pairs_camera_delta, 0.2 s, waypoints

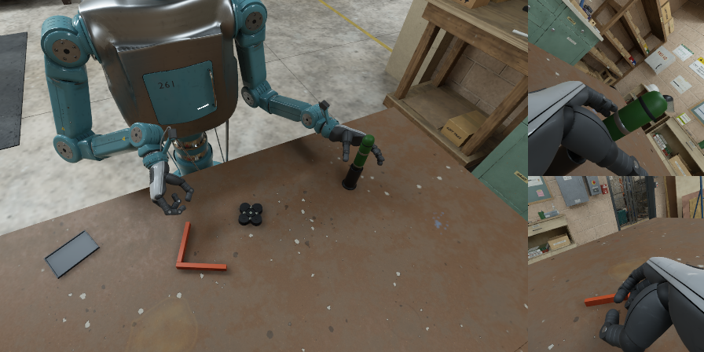R -199 79 735, 75 59 30, -35 73 -58, 5, tips 18 33 106, 18 62 108, 6 43 74. L 284 -51 798, 7 79 -61, -99 -2 -14, 92, tips 16 6 125, 21 -100 126, 4 -103 126. Base. Camera 744, 3 -61 -79

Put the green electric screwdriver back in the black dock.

R: position x=+0 y=+0 z=+0 grip=-1 thumb thumb_x=+0 thumb_y=+0 thumb_z=+0 index index_x=-1 index_y=-1 index_z=+0 middle middle_x=+0 middle_y=+0 middle_z=-1 | L: position x=-3 y=-29 z=+22 rotation rx=-0.2 ry=+0.1 rz=+0.0 grip=+4 thumb thumb_x=-1 thumb_y=+5 thumb_z=-1 index index_x=+0 index_y=-5 index_z=-1 middle middle_x=+0 middle_y=-3 middle_z=+0 | base forward=+0 left=+0 turn_left=+0.0
